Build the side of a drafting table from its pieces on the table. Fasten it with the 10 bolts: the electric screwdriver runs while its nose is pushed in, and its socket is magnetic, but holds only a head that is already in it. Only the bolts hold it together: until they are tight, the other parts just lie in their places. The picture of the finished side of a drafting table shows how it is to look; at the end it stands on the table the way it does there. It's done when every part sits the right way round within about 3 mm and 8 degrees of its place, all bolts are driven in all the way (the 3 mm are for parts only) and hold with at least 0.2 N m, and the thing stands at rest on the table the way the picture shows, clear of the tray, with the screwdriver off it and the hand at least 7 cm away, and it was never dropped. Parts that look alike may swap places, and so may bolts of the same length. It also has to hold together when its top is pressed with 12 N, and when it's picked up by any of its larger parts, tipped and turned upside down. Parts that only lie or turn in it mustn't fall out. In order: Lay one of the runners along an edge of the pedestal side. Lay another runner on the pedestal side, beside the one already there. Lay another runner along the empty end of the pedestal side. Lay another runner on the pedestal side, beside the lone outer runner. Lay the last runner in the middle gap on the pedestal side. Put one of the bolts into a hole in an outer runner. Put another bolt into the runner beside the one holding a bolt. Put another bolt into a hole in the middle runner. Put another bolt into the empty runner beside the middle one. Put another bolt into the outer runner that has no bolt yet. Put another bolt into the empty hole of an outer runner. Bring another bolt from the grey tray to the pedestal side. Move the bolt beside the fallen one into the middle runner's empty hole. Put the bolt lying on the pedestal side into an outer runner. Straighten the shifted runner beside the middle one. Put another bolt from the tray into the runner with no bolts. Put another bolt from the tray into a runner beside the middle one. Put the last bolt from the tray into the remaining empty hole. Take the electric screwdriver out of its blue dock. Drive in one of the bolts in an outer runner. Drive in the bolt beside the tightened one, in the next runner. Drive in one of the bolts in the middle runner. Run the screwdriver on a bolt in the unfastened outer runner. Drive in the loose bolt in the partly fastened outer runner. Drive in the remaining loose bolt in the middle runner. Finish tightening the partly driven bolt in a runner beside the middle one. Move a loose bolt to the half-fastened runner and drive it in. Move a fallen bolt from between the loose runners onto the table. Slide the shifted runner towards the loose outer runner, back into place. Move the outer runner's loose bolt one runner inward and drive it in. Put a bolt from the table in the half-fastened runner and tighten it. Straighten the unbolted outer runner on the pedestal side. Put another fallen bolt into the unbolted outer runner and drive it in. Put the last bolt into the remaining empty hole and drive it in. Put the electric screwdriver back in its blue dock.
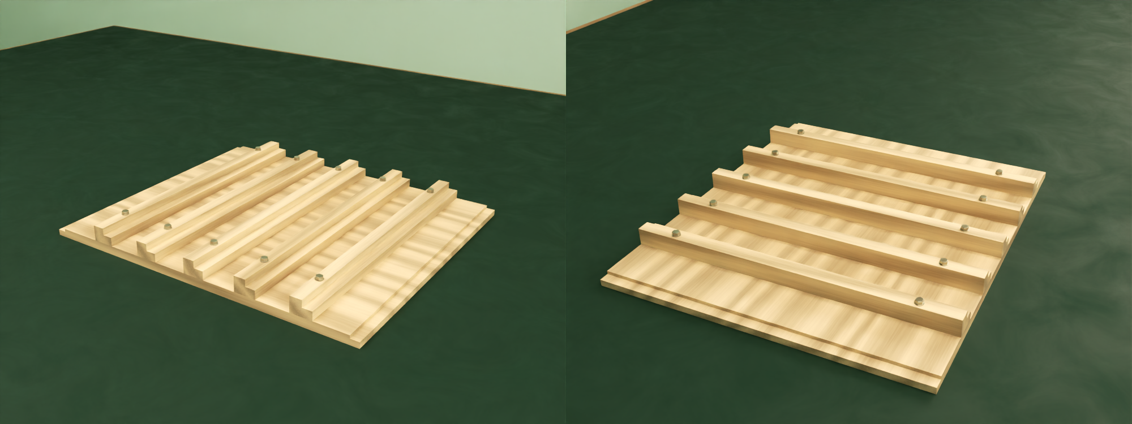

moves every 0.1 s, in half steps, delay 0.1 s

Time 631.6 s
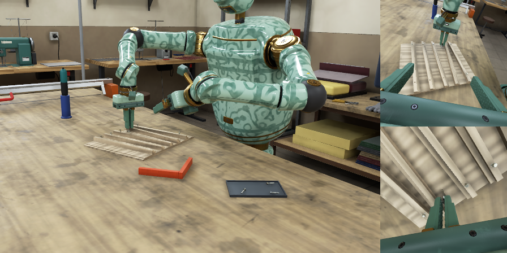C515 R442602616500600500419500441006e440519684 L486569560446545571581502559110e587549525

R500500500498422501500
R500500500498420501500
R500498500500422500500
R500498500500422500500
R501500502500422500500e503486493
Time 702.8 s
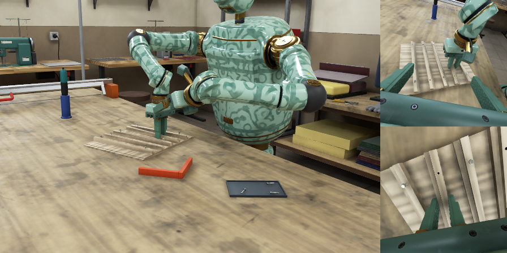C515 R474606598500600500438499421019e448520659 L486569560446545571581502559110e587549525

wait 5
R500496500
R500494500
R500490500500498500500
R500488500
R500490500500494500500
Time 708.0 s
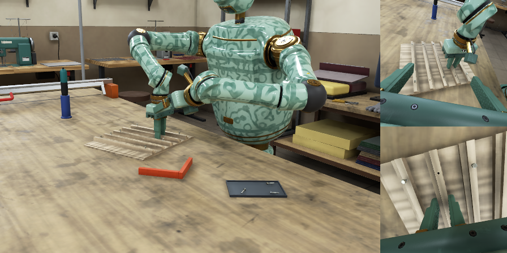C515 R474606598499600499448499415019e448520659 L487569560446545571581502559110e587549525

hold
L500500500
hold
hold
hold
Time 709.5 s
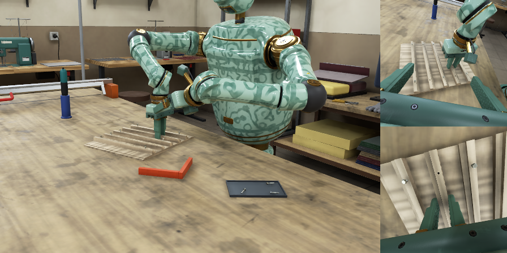C515 R474606598499600500448499415019e448520659 L487569560446545571581502559110e587549525

hold
hold
hold
hold
hold
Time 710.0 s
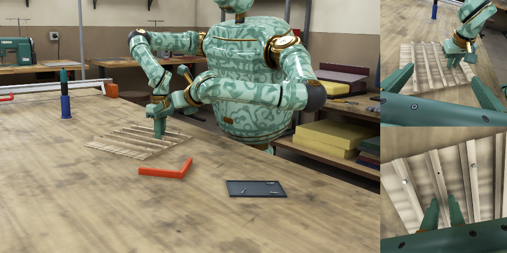C515 R474606598499600500448499415019e448520659 L487569560446545571581502559110e587549525

hold
hold
hold
hold
hold
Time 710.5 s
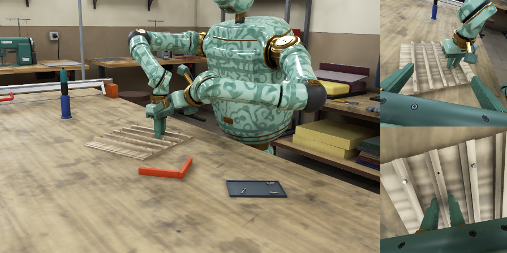C515 R474606598499600500448499415019e448520659 L487569560446545571581502559110e587549525

hold
hold
hold
hold
hold
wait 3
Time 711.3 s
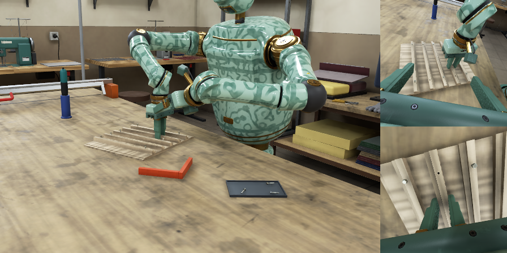C515 R474606598499600500448499415019e448520659 L487569560446545571581502559110e587549525

hold
hold
hold
hold
hold
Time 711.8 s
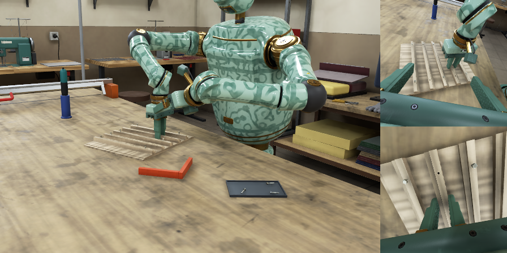C515 R474606598499600500448499415019e448520659 L487569560446545571581502559110e587549525

hold
hold
hold
hold
hold
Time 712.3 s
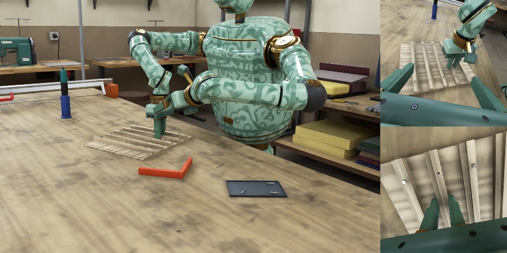C515 R474606598499600500448499415019e448520659 L487569560446545571581502559110e587549525

hold
hold
hold
hold
hold
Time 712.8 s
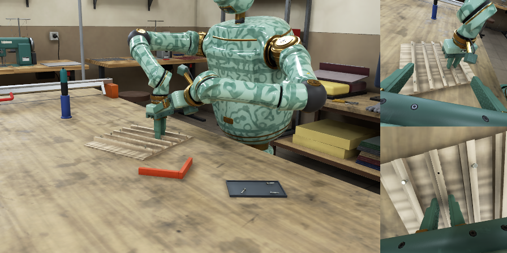C515 R474606598499600500448499415019e448520659 L487569560446545571581502559110e587549525

hold
hold
hold
hold
hold
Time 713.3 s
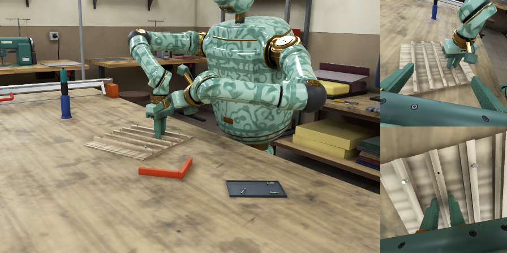C515 R474606598499600500448499415019e448520659 L487569560446545571581502559110e587549525

hold
hold
hold
R500506500500498500514
R500506500500498500509
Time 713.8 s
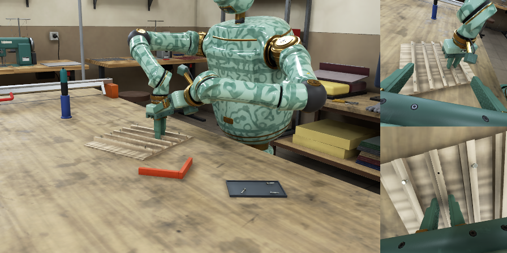C515 R474606598499600500448499415022e448520659 L487569560446545571581502559110e587549525

R500502500
R501498502
R501492502500500500503
R501476502
R500458500
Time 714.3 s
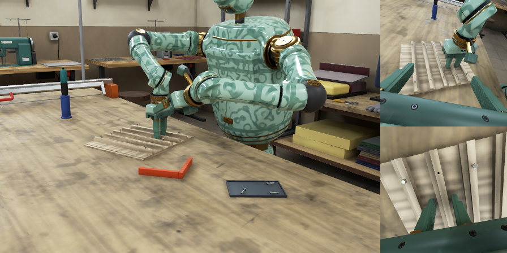C515 R474606598499600500449499414031e448520659 L486569560446545571581502559110e587549525

R502436499
R503424501500500500503
R501434502
R500452500
R500474500
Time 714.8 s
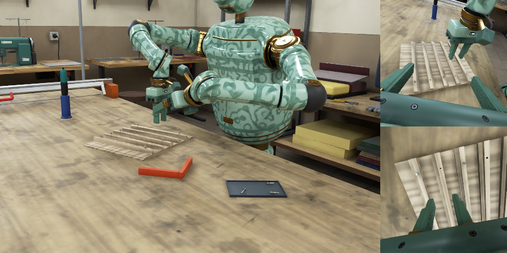C515 R474590598499600499449499414034e448510662 L487569560446545571581502559110e587549525

hold
hold
hold
hold
hold
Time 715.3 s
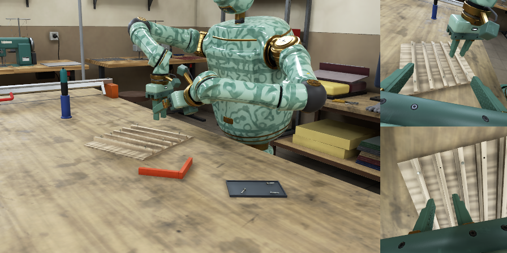C515 R474588598499600500449499414034e448508662 L486569560446545571581502559110e587549525

hold
hold
hold
hold
hold
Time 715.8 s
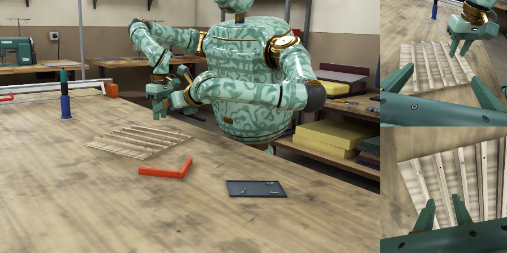C515 R474588598499600500449499414034e448508662 L486569560446545571581502559110e587549525

hold
hold
hold
hold
hold
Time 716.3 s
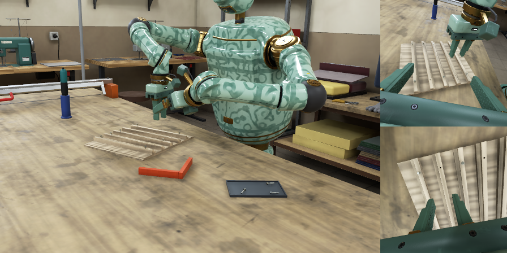C515 R474588598499600500449499414034e449508662 L486569560446545571581502559110e587549525

hold
hold
hold
hold
hold
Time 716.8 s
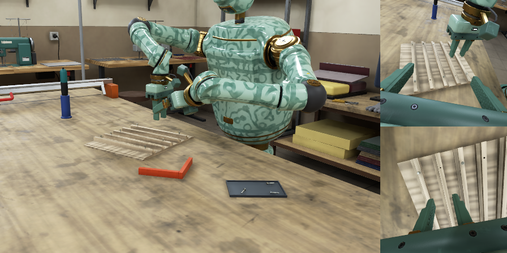C515 R474588598499600500449499414034e449508662 L486569560446545571581502559110e587549525

hold
hold
hold
hold
hold
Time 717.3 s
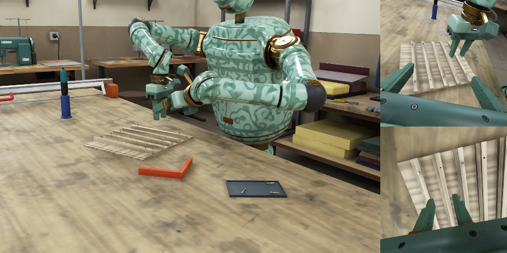C515 R474588598499600500449499414034e449508662 L486569560446545571581502559110e587549525

hold
hold
hold
hold
hold
